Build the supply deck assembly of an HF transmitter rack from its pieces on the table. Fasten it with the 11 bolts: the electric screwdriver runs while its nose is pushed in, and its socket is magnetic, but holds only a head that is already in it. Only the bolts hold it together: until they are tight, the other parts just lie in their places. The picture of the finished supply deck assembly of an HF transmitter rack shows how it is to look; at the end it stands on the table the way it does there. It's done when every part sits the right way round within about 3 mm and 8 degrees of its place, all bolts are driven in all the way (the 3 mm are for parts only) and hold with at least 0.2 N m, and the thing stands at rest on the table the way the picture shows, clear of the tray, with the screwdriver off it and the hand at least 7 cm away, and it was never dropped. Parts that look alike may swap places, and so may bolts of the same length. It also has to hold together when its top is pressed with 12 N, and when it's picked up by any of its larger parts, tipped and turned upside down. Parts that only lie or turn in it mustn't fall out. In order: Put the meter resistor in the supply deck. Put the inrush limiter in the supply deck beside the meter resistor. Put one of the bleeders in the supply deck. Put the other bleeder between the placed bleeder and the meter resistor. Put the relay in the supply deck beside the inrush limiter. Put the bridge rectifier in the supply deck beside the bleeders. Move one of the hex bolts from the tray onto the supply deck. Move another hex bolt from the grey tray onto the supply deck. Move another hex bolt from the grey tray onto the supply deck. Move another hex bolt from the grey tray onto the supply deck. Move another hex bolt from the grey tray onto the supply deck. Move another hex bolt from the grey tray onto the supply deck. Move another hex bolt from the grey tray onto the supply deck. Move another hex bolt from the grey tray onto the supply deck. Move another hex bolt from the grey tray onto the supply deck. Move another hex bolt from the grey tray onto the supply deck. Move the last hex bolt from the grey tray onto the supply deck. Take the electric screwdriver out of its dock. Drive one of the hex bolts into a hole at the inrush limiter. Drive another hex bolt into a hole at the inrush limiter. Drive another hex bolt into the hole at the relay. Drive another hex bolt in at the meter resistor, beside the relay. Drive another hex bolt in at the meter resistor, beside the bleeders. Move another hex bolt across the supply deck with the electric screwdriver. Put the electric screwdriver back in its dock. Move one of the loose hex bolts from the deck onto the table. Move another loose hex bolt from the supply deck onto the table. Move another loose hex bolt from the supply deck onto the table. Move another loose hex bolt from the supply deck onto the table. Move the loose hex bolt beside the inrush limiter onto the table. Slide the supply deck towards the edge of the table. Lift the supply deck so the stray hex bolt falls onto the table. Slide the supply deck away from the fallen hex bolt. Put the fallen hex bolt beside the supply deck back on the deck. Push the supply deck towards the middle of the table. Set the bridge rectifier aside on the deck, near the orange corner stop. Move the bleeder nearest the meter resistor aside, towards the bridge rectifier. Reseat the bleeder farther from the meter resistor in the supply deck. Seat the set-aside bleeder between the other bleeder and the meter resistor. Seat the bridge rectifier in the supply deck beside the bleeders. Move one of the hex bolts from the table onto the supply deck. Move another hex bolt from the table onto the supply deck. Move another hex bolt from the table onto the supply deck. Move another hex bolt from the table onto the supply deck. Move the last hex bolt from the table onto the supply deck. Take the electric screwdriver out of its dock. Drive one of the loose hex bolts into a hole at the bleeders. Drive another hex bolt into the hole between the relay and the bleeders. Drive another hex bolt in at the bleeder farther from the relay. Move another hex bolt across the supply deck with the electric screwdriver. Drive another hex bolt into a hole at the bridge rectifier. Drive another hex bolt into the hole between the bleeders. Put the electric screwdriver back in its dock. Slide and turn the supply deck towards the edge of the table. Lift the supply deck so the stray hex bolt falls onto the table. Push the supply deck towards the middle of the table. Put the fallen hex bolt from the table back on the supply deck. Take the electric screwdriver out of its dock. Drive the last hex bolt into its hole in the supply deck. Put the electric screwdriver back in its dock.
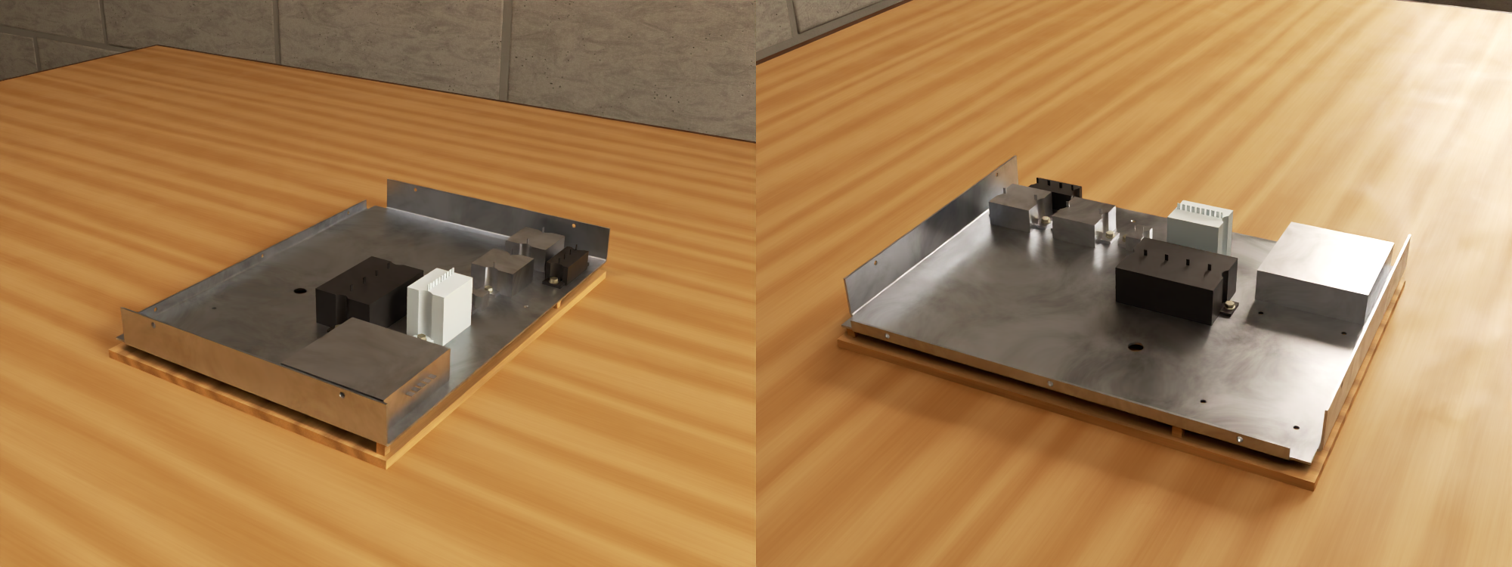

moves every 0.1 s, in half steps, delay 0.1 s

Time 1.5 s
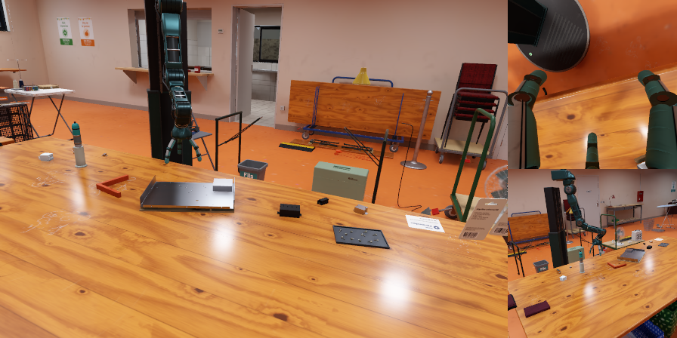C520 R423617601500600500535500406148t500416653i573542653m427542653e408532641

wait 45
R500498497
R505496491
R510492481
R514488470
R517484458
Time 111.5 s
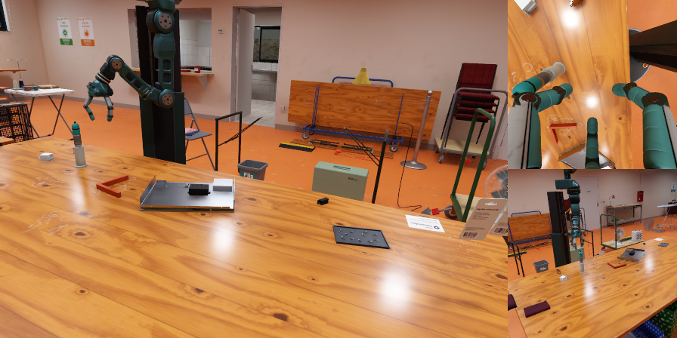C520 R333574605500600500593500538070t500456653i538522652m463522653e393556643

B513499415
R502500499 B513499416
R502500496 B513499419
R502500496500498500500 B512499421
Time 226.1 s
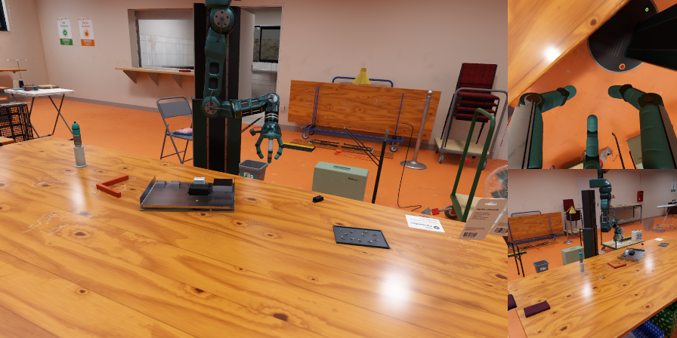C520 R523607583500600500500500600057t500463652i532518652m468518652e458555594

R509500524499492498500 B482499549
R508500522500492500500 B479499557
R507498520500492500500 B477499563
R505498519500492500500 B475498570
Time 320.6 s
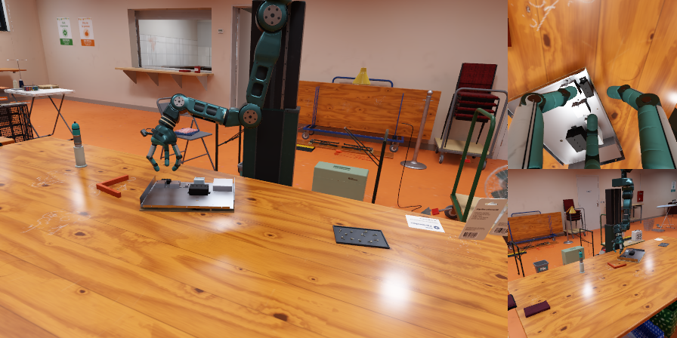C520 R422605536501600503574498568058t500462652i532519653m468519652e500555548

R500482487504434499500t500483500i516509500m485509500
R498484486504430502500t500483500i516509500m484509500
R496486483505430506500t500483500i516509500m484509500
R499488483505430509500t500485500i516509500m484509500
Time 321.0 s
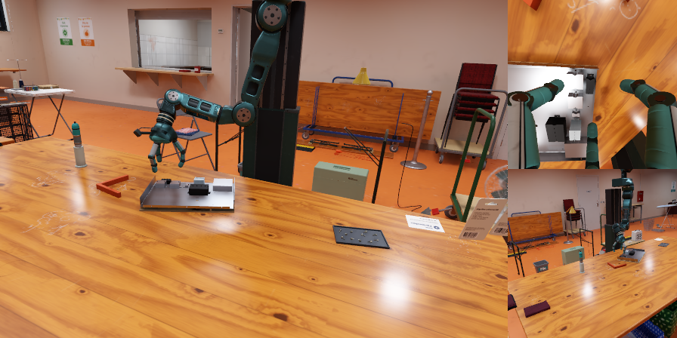C520 R421602533498600506534495594102t500440652i551530653m449530653e494554548

R499488483506430511500t500483500i515509499m485509500
R498490486510432512500t500486500i514508499m486508499
R498490486511432517500t500492501m491505500
R501492489514434520500t500494500
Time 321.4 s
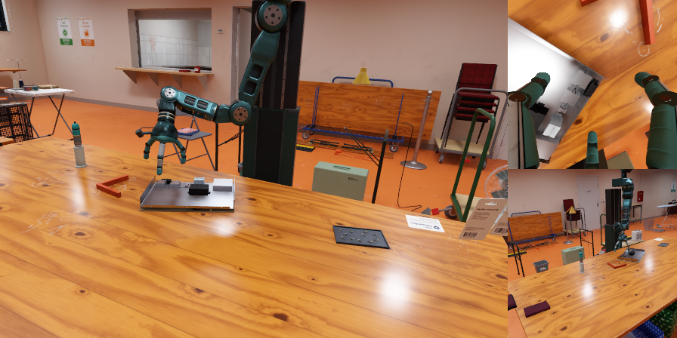C520 R421600530485599508484490598146t500420653i571541652m429541652e491553547

R501494492515436524500t500496499
R501494492516436526500t500498499
R501492492517436527500
R499490493520438527500
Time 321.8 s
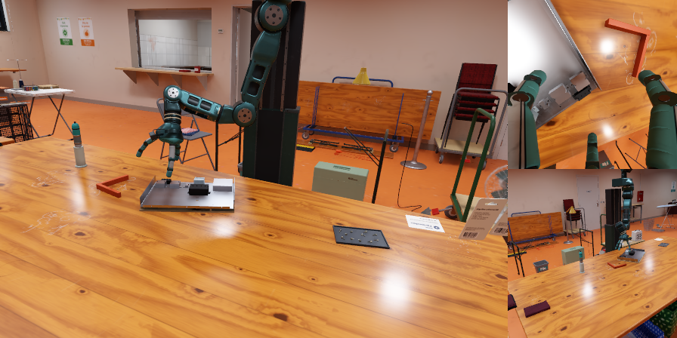C520 R420598528464593507445473579148t500415652i573542652m427542653e494553546

R499490493520438527500
R498490494522438526500
R499490496523440525500
R499488493525438524500
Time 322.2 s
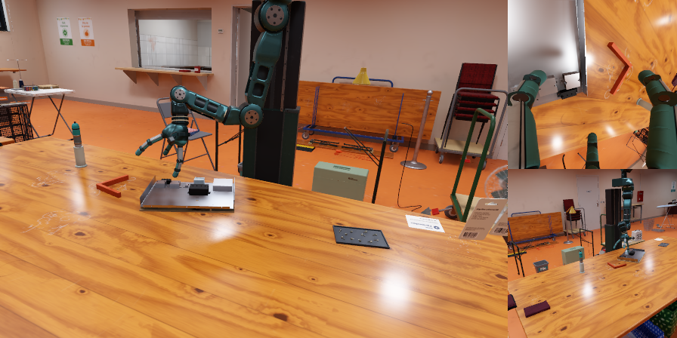C520 R420596527445584500424450542148t500416652i573542652m427542653e500555546

R502490493525438521500
R502492493527438517500
R502494493529436513500
R502498493529436510500
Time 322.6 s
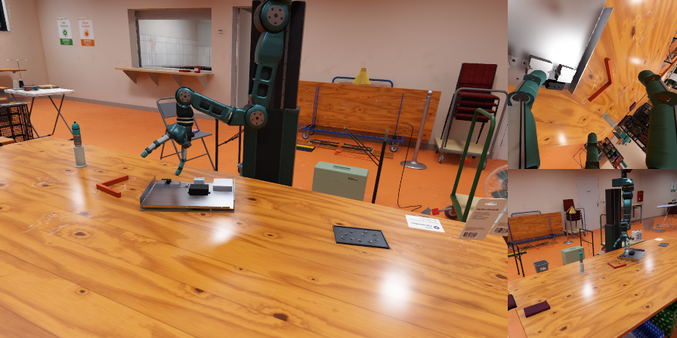C520 R420594525437576487423436495148t500416652i573542652m427542653e504555546

R502502493531436506500
R502506493533438502500
R499510493534438497500
R502514493533438493500
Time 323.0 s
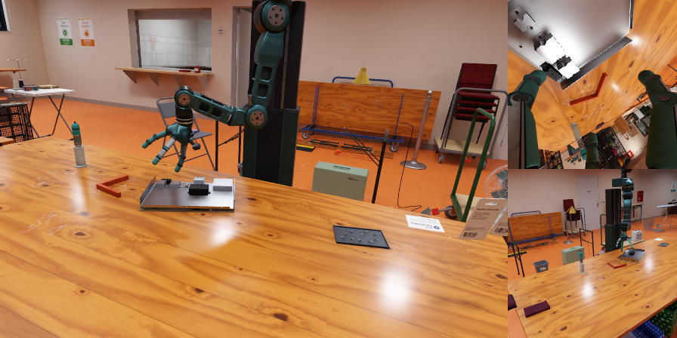C520 R420594524443579476439440448148t500416652i573542652m427542653e504555546

R502514493534440490500
R502514493534440487500
R499514493533440483500
R499512493533440480500
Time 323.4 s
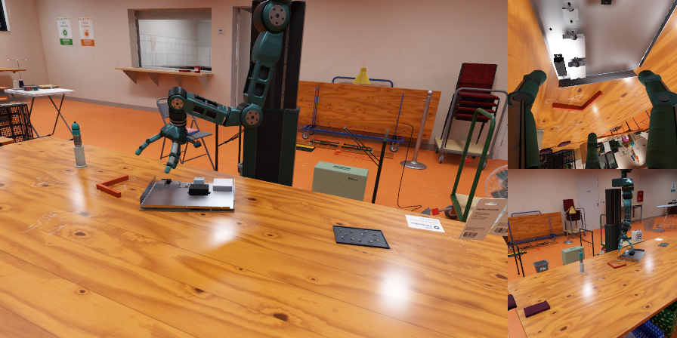C520 R421598522461589475467461414148t500416652i573542652m427542653e499554543

R500512490532440479500
R501512489530438480500
R501514489526438481500
R504514489523436484500
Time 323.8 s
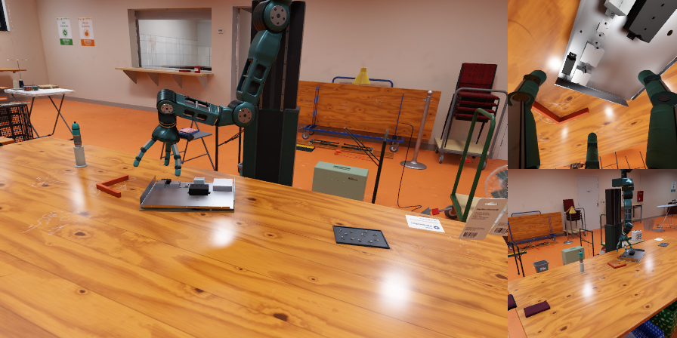C520 R421601521485598484505485401148t500416652i573542652m427542653e492552539

R504514489520434486500
R505516491517432489500
R507518489512432493500
R507520489509432498500
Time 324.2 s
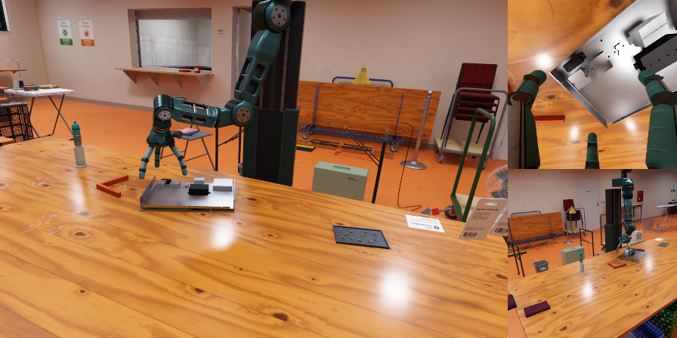C520 R422604519500600495550495414148t500416652i573542652m427542653e490551536

R508518491506436501500
R506514492504444502500
R505512493503454503500
R503508497501468504500
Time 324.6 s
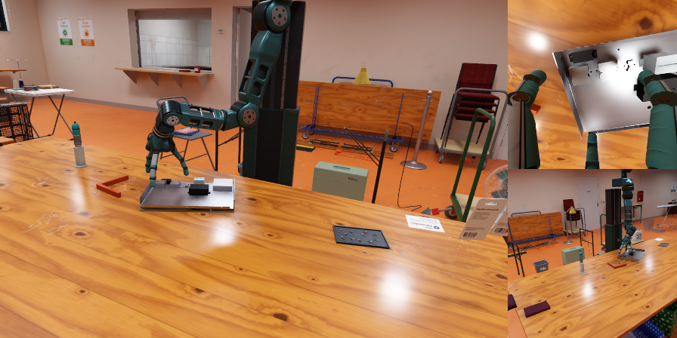C520 R424607517502600500582498443148t500416652i573542652m427542653e495553538

R502504499501482504500
hold
hold
hold
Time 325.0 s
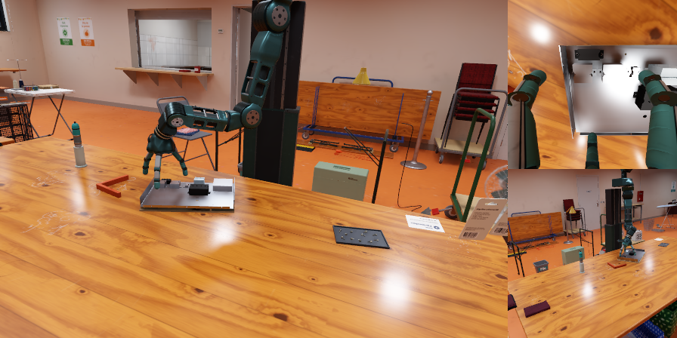C520 R424608516500600501589501454148t500416652i573542652m427542653e498554539

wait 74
R506500498500498500500
R515498496500494500500
R531494490500488497500t500507500i494497500m505497499
R547490482500480497500t500512500i490494500m510494499
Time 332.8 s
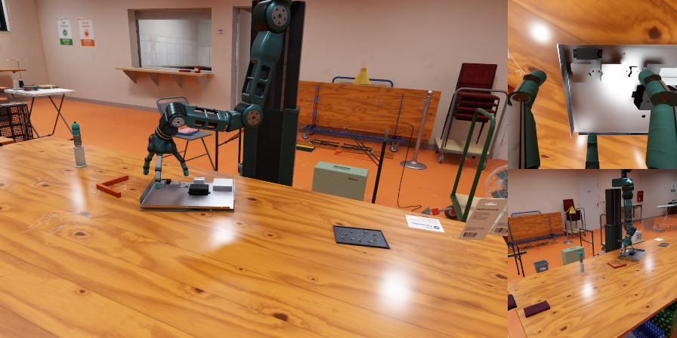C520 R425608516500600501589501455148t500416652i573542652m427542653e499554540

R565488472502474499500t500512500i490494500m509495499
R581486466502468499500t500509500i490494500m510494500
R593488465500464497500t500506500i490494500m511494500
R598490465500462497500t500504500i490494500m511494500
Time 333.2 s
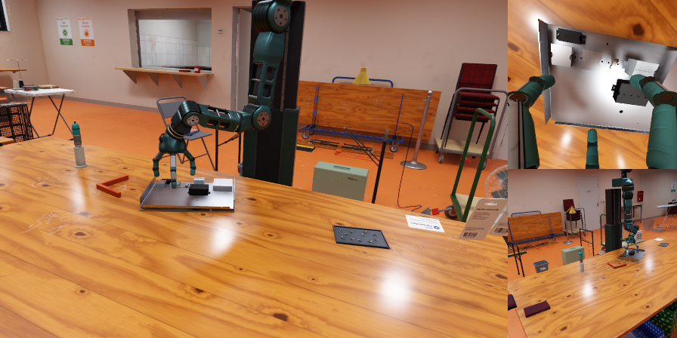C520 R438606511501600502596500472124t500430652i561535652m439535652e508556543

R600492467500460497500t500505500i490494500m510494500
R598494468500460497500t500507500i490494500m511494500
R598498468500460497500t500508500i490494500m511494500
R600502467500460497500t500509500i490494499m511494499
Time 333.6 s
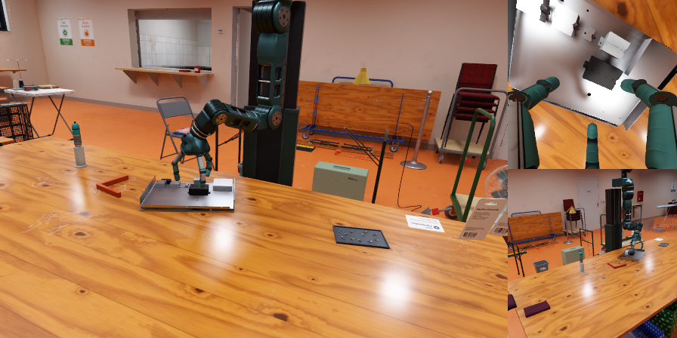C520 R459604503501600503600499500100t500437653i548528652m452528652e518556552

R601502468500460497500t500509500i490494494m510494493
R598498468499460498500t500509500i490494490m510494489
R598498465497460497500t500509500i489494486m511494486
R603500464497458497500t500512495i490494490m510494491
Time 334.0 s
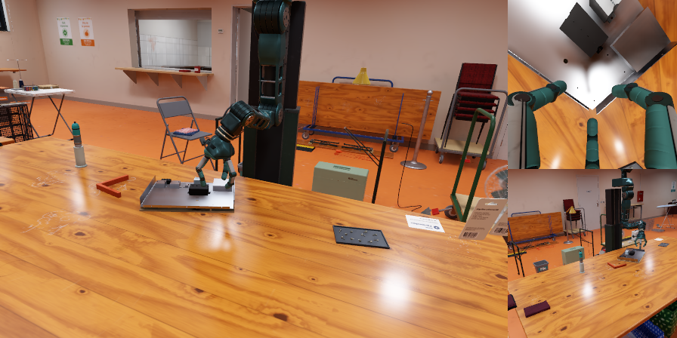C520 R479603497500600504596499529070t500448653i534520647m467519646e520555561

R604500463497458497500t500512490i490494494m509495495
R603500464499456498500t500511487i491495498m508495499
R600500464497456497500t500511489i490494499m510494499
R600500461497456497500t500510494i496497500m505497500
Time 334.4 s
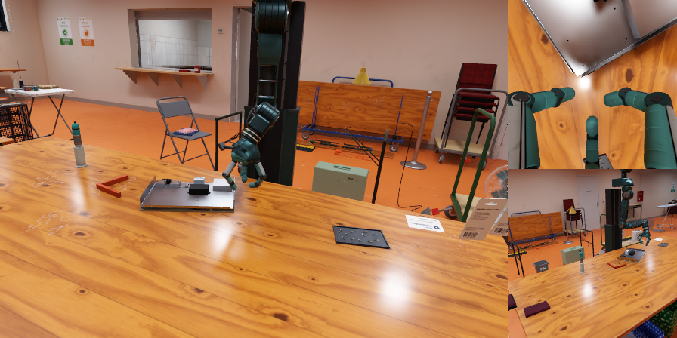C520 R501603489499600503582499557041t500464643i522513637m478513637e515555563

R602498460499458496500t500508498i496498500m505497500
R601498462499458496500t500506499i497498500
R601496462499456496500t500505500
R601496462499456498500t500507500
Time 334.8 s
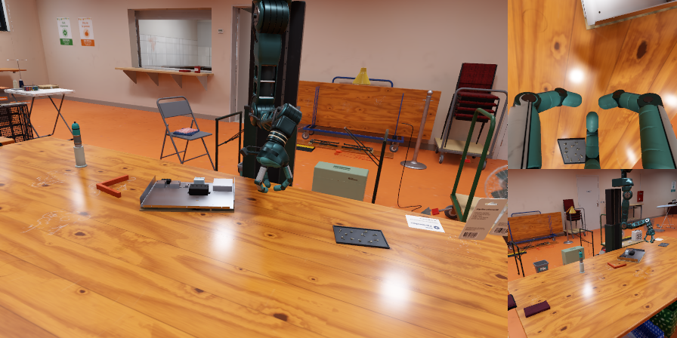C520 R522603481499600502560499580024t500475637i516509636m485509637e512556557

R604496463499458498500
R606496464500458497500t500505500
R605498467500458497500t500501499i497499499m503498499
R604500468500458500500t500502498i495497497m505497497
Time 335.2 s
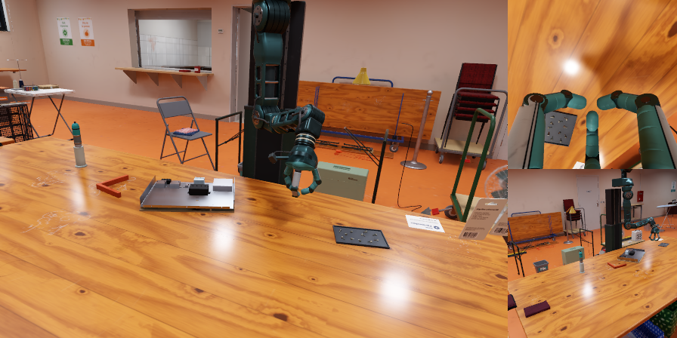C520 R544602474499600501532499595017t500482637i514508636m486508637e517556546

R602502470500456500500t500503497i494496496m506496496
R602502467500456497500t500501501i502501501m498501501
R602500467500458497500
R602498470499458498500
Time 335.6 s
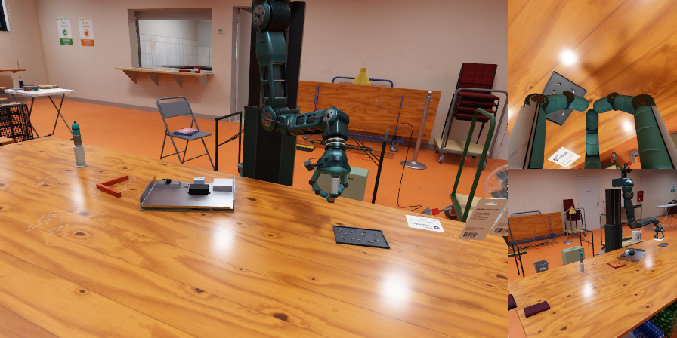C520 R565603467498600501501499600009t500485635i510506634m491505634e526554535

R592498476499460498500
R577498477499466496500
R556498482499476496500
R536498491497484497500
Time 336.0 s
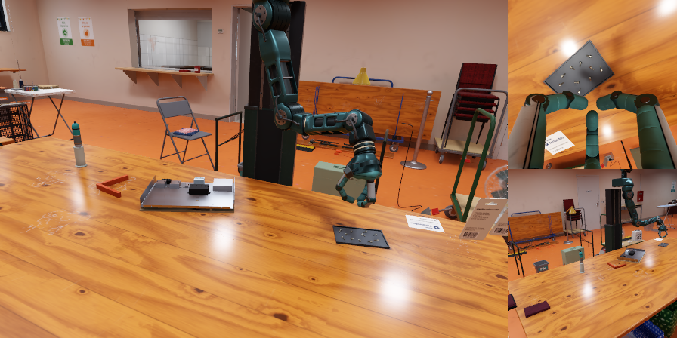C520 R585602461498600501473499596015t500484637i514508636m487508636e536550526

R522498495499490498500
R509498498
hold
hold
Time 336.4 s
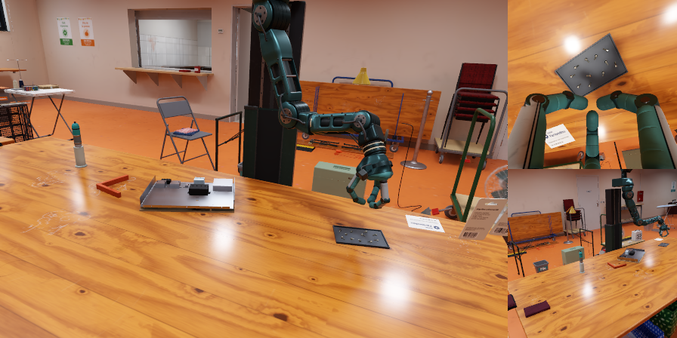C520 R591602460499600500465500594015t500484637i514508636m487508636e539549524

hold
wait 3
R500498500e500510500
Re502520499
Re503528497
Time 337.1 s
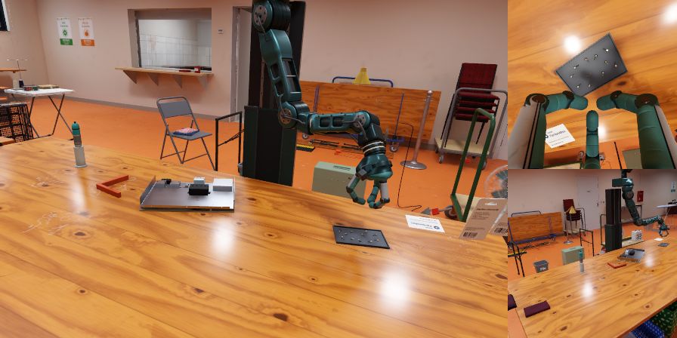C520 R590602460500600500465500594015t500484637i514508636m487508636e539549524

Re505532496
Re505534496
Re506536495
Re506534495
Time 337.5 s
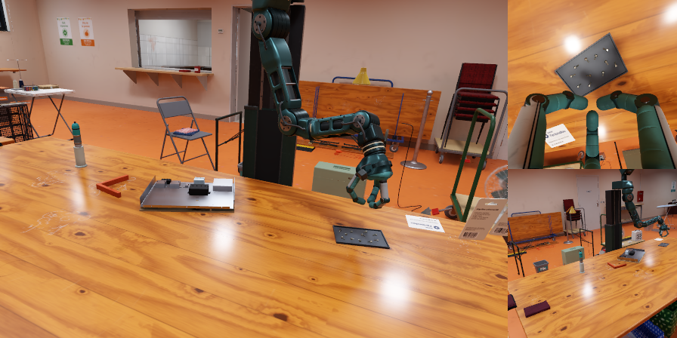C520 R590602460500600500465500594015t500484637i514508636m487508636e539556523

R500500500e506530495
Re506524495
hold
hold
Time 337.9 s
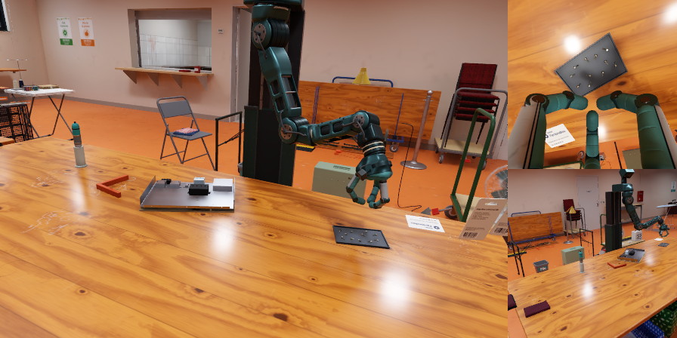C520 R590602460500600500465500594015t500484637i514508636m487508636e540563522

R500502500
hold
hold
hold
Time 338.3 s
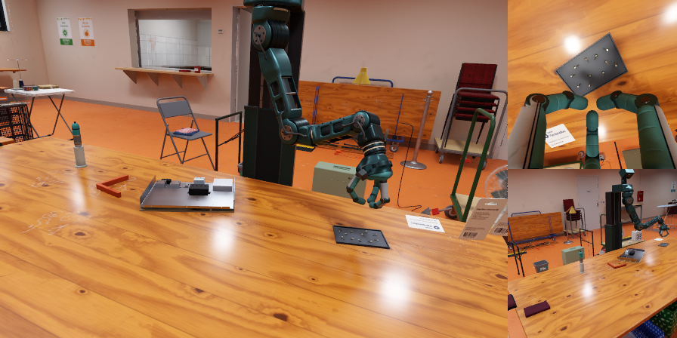C520 R590602460500600500465500594015t500484637i514508636m487508636e540563522

hold
hold
hold
hold
R498502501
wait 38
R499500498500504500500
R496502498500510500500
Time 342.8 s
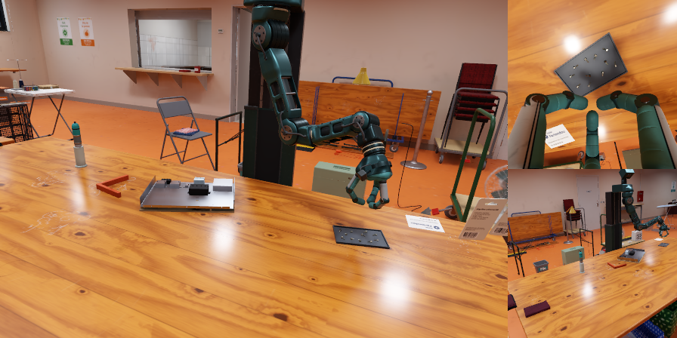C520 R590602460500600500465500594015t500484637i514508636m487508636e540563522

R493504498500520500500
R489506499500532500500
R484508500500546500500
R482510500500558500500
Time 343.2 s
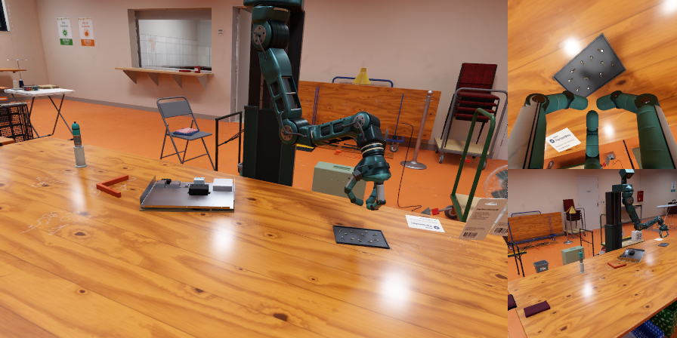C520 R589603460500600500479500598015t500484637i514508636m487508636e540563523

R480512498498564501500
R479512497498566501500
R478512495500568500500
R478510492500568500500
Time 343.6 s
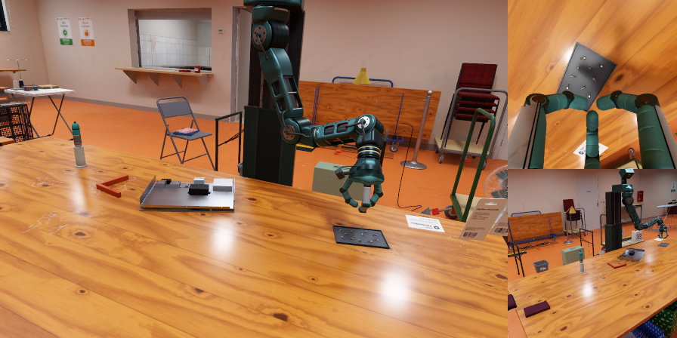C520 R584606460500600500523500597015t500484637i514508636m487508637e542562522

R476510494501566502500
R478512495501564502500
R479512497500560500500
R482510497498550501500
